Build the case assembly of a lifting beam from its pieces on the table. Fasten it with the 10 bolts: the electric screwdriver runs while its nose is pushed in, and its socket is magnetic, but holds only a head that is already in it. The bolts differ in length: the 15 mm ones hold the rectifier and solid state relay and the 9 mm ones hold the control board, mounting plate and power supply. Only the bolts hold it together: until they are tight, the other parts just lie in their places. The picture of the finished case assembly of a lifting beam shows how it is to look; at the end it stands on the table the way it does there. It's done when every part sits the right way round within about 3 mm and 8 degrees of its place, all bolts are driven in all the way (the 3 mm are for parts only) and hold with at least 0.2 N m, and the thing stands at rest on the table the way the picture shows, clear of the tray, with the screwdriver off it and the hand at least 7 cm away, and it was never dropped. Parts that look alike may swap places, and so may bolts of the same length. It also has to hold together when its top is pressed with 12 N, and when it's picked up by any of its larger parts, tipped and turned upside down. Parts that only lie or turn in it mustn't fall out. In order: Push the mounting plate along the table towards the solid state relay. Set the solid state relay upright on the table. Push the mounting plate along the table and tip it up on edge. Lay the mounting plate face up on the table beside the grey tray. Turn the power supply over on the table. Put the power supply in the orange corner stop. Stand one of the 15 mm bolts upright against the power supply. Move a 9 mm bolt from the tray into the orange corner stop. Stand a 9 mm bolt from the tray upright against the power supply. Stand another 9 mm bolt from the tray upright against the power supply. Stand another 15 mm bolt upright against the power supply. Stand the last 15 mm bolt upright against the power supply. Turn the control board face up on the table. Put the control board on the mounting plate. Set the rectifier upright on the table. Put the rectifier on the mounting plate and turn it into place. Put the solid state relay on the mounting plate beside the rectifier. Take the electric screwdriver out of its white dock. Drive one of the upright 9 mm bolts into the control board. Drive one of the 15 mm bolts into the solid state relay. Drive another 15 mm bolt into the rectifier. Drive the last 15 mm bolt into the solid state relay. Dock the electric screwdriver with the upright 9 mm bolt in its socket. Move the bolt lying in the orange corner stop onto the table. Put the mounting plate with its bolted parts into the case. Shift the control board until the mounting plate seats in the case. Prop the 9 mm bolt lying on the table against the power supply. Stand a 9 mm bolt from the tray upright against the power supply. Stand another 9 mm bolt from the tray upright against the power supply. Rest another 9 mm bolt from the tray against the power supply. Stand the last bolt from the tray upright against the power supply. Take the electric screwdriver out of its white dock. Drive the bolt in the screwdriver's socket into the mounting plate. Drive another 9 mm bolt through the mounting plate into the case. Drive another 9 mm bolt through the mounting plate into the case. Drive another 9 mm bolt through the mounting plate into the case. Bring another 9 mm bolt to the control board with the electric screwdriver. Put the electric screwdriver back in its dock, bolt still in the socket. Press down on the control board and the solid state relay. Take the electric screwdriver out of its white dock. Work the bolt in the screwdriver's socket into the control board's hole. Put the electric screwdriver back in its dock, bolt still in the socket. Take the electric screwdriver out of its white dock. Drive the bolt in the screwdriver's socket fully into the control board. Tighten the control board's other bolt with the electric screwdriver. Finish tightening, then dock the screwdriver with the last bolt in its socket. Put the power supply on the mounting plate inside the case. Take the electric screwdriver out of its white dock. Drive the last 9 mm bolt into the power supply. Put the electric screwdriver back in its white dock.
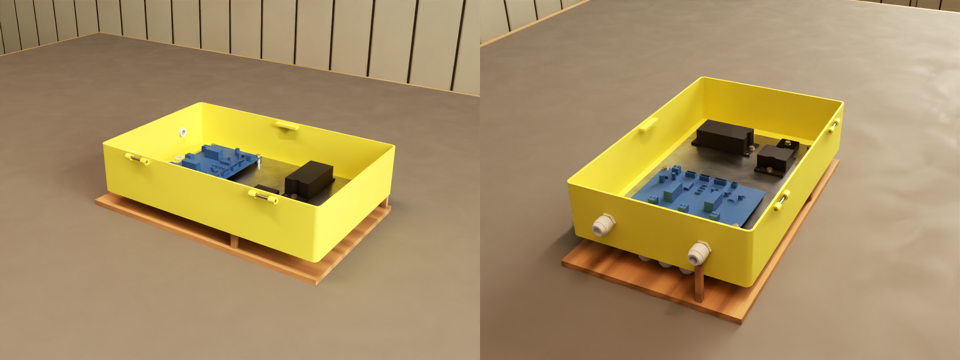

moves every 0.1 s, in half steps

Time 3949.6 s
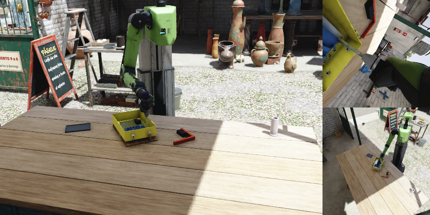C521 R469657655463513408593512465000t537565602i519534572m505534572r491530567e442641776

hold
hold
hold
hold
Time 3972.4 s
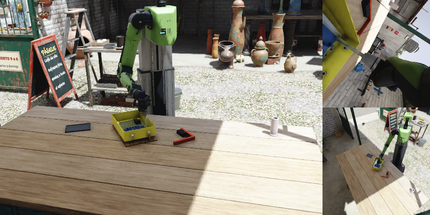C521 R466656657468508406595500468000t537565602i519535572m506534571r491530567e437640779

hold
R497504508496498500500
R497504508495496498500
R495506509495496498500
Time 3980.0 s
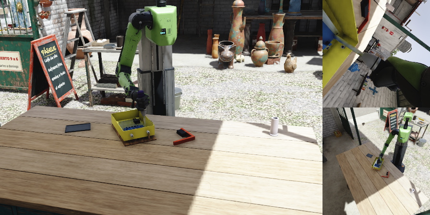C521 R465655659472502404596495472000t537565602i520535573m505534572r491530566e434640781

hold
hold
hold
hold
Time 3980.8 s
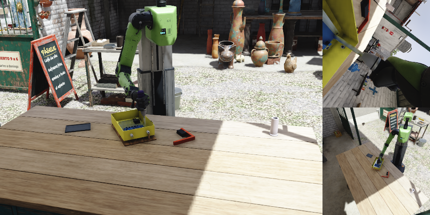C521 R465655659472502404596495472000t537565602i520535573m505534572r491530566e434640781

Rr498514488
hold
Rm500510482
hold
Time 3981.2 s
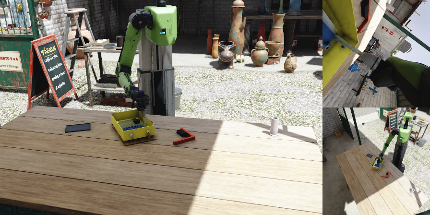C521 R465655659472502404596495472000t537565602i520535573m505534572r491530566e434640781

hold
hold
hold
hold
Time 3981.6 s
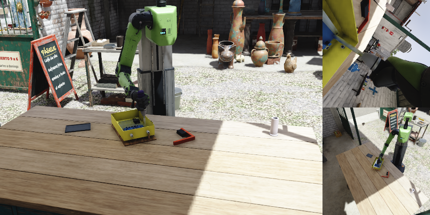C521 R465655659472502404596495472000t537565602i520535573m505534572r491530566e434640781

hold
hold
Rr499514487
hold
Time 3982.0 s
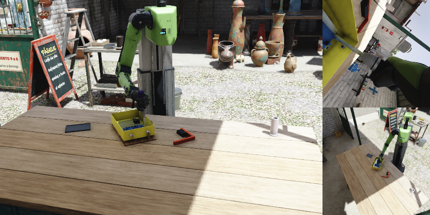C521 R465655659472502404596495472000t537565602i520535573m505534572r491530566e434640781

hold
hold
hold
hold
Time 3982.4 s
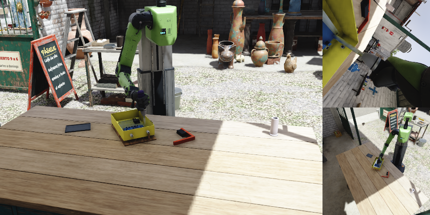C521 R465655659472502404596495472000t537565602i520535573m505534572r491530566e434640781

hold
hold
hold
hold
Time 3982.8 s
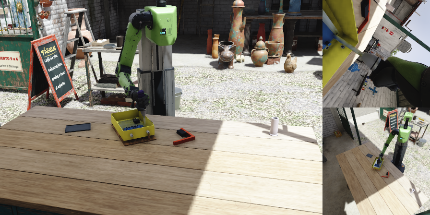C521 R465655659472502404596495472000t537565602i520535573m505534572r491530566e434640781

Rt497507496
hold
hold
hold
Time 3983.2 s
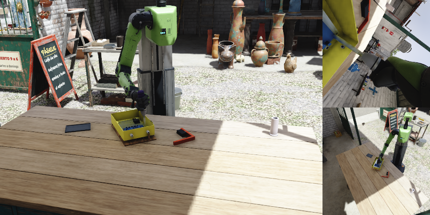C521 R465655659472502404596495472000t537565602i520535573m505534572r491530566e434640781

hold
hold
hold
hold
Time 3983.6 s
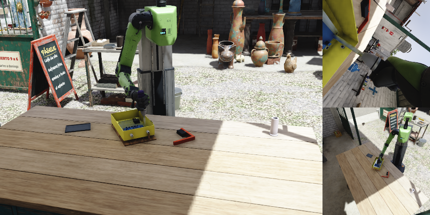C521 R465655659472502404596495472000t537565602i520535573m505534572r491530566e434640781

hold
hold
Rr499514487
hold
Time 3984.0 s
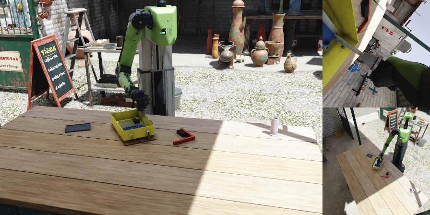C521 R465655659472502404596495472000t537565602i520535573m505534572r491530566e434640781

hold
hold
hold
hold
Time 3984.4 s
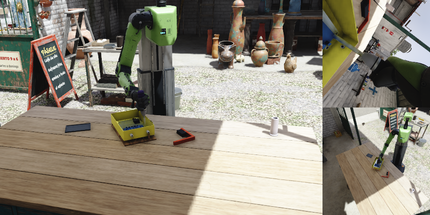C521 R465655659472502404596495472000t537565602i520535573m505534572r491530566e434640781

Rm501511483
hold
hold
Rm500511483
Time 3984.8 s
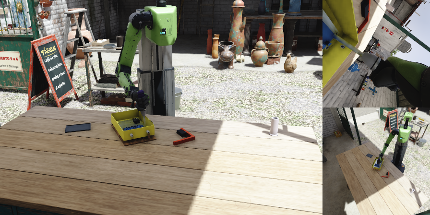C521 R465655659472502404596495472000t537565602i520535573m506534572r491530566e434640781

hold
hold
hold
hold
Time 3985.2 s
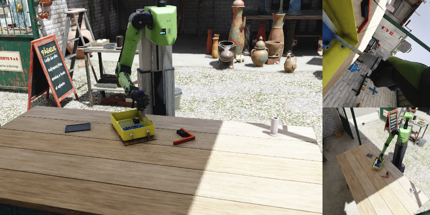C521 R465655659472502404596495472000t537565602i520535573m506534572r491530566e434640781

hold
hold
hold
hold
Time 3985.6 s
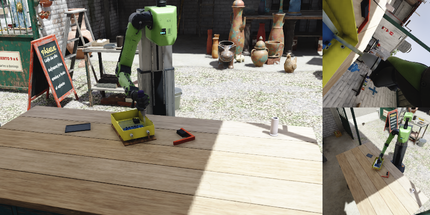C521 R465655659472502404596495472000t537565602i520535573m506533572r491530566e434640781

hold
Rr499513487
Ri502510480
hold
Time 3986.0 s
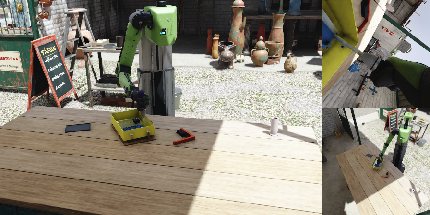C521 R465655659472502404596495472000t537565602i520535573m506534572r491530566e434640781

hold
hold
hold
hold
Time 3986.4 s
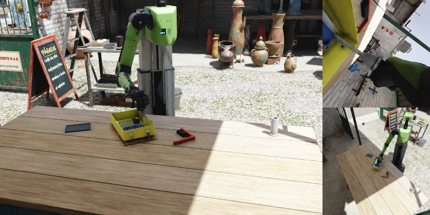C521 R465655660472502404596495472000t537565602i519535573m506533572r491530566e434640781

hold
Rm500511484
hold
hold
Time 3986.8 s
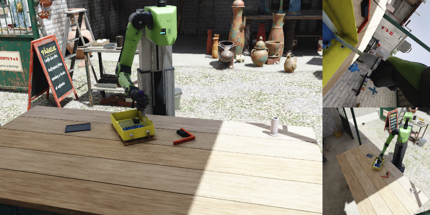C521 R465655660472502404596495472000t537565602i519535573m505534572r491530566e433640781

hold
Ri503510480
hold
hold
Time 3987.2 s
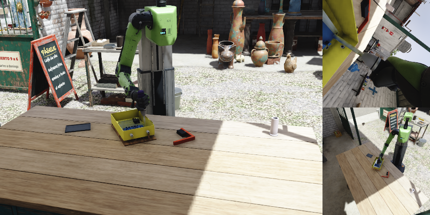C521 R465655660472501404596495472000t537565602i520535573m505534572r491530566e433640781

R495508504
R497506508502498499500
R498504510503500501500
R500506509503500501500
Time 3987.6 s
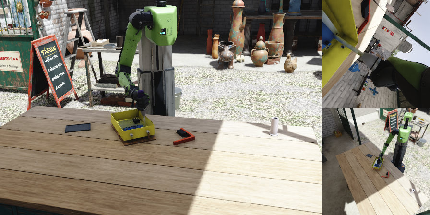C521 R465655660472502404596496472000t537565602i520535573m505534572r491530566e433640781

R500506509504500500500
R501504506505500502500
R501504506506502504500
R501506506
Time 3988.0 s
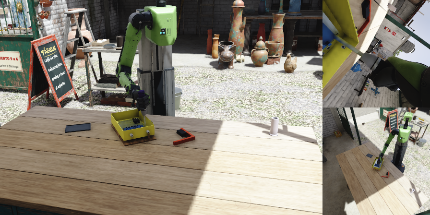C521 R466655659470504405595499470000t537565602i520535573m505533571r491529565e434640781

R501506506506502504500
R502506508508502503500t498507495
R501504506508502503500r498514488
R501504506509502505500
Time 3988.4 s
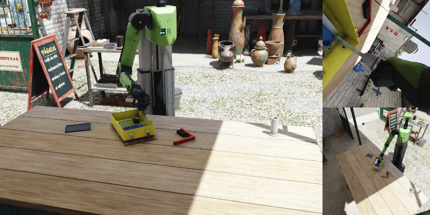C521 R466655659469506405595501469000t537566601i520535573m506533571r491529565e435640781

R502504508509502505500t497506496
R502504510509502505500
R504504509509502505500t497506497r498515489
R503504507510502506500i502510480
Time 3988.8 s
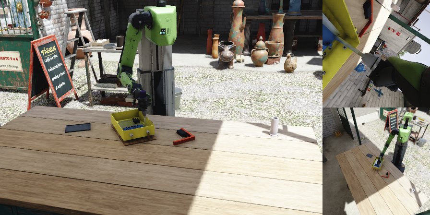C521 R466656658467508406595504468000t537566601i520534573m506533571r491529565e436641780

R504504509
hold
Rr499515490
Rt497505497
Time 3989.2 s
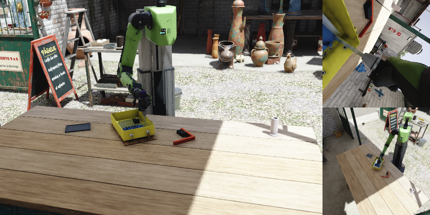C521 R467656658467508406594505467000t537566601i520535573m506533571r491529565e437641780

hold
Rr498515490
hold
hold
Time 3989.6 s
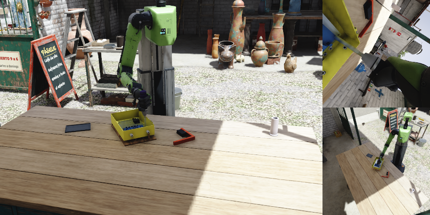C521 R467656658467508406594505467000t537566601i520535573m506533571r491529565e437641780

hold
Rr498515491
Rt497505498m500512485
hold
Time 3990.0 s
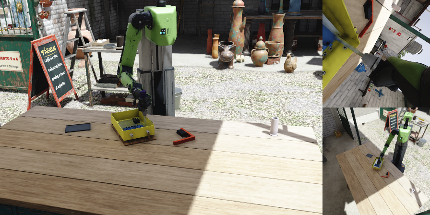C521 R467656658467508406594505467000t537566601i520535573m506533571r491529565e437641780

hold
hold
hold
hold
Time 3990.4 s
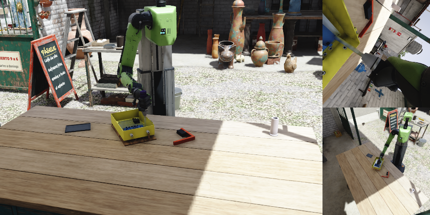C521 R467656658467508406594505467000t537565602i520535573m505533571r491529565e437641780

Rt496505497
hold
Rr499516491
hold
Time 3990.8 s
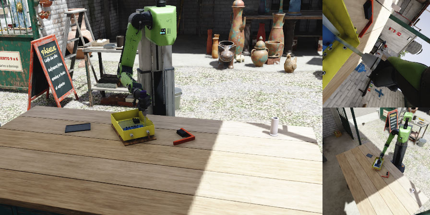C521 R467656658467508406594505467000t536565602i519535573m505533571r491529566e437641780

hold
hold
hold
hold
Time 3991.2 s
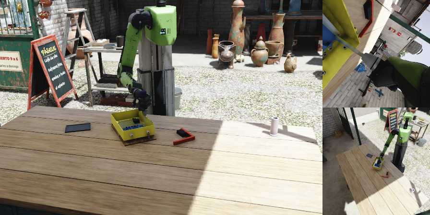C521 R467656658467508406594505467000t536565602i519535573m505533571r491529566e437641780

hold
hold
hold
hold
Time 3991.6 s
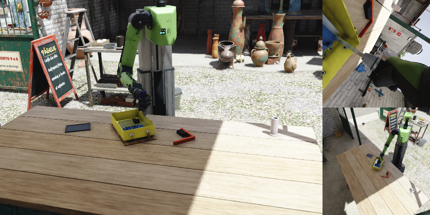C521 R467656658467508406594505467000t536565602i519535573m505533571r491529566e437641780

Rr498515491
hold
hold
Rm500512486
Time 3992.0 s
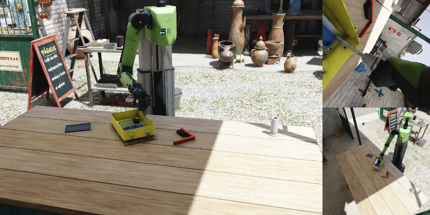C521 R467656658467508406594505467000t536565602i519535573m505533571r491529566e437641780

hold
hold
Rt497504497
Ri502510479
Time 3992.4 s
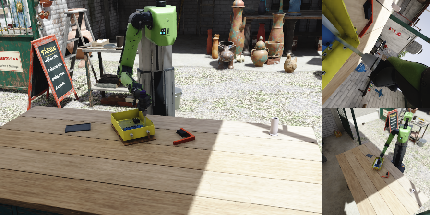C521 R467656658467508406594505467000t536565602i519535573m505533572r491529566e437641780

Rm500512485
hold
hold
Rt498504498
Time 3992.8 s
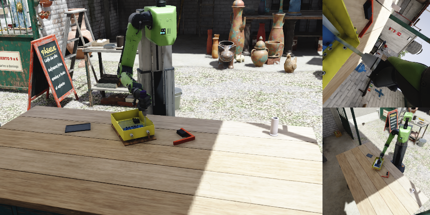C521 R467656658467508406594505467000t536565601i519535573m505533572r491529566e437641780

hold
hold
hold
hold
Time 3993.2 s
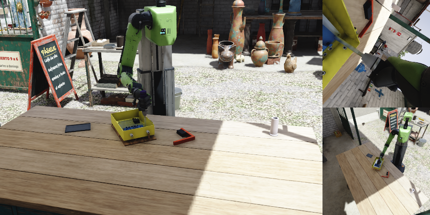C521 R467656658467508406594505467000t537565601i519535573m505533572r491529566e437641780

Ri503510479
hold
hold
hold
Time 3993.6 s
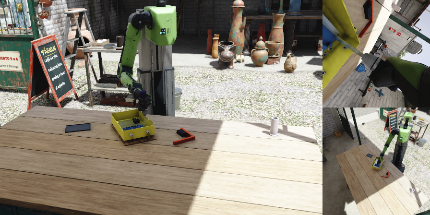C521 R467656658467508406594505467000t537565601i520535573m505533572r491529566e437641780

hold
hold
hold
hold
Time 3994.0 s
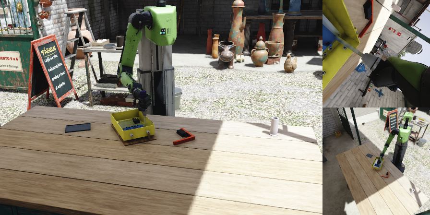C521 R467656658467508406594505467000t537565601i520535573m505533572r491529566e437641780

hold
hold
hold
hold
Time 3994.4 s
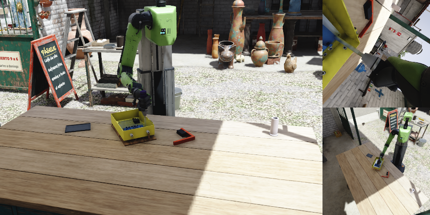C521 R467656658467508406594505467000t537565601i520535573m505533572r491529566e437641780

hold
hold
hold
hold
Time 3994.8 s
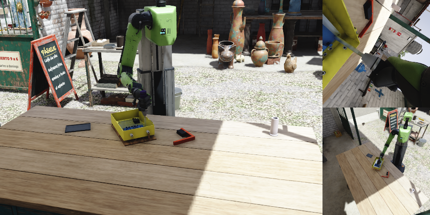C521 R467656658467508406594505467000t537565601i520535573m505533572r491530566e437641780

R502502508
hold
hold
Rm500512484
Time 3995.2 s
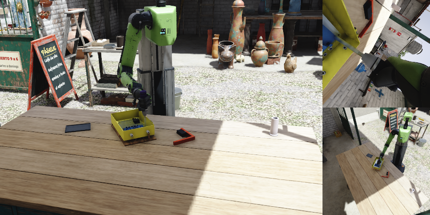C521 R467656658467508406594505467000t537565601i520535573m505533572r491529566e437641780

hold
hold
hold
hold
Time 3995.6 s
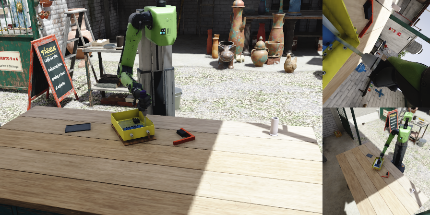C521 R467656658467508406594505467000t537565601i520535573m505533571r491530566e437641780

hold
Rt497505498
Ri502510479
hold
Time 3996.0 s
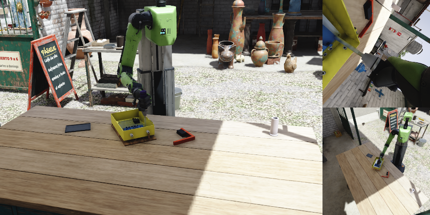C521 R467656658467508406594505467000t537565602i520535573m505533571r491529566e437641780

Rr499515490
hold
hold
hold
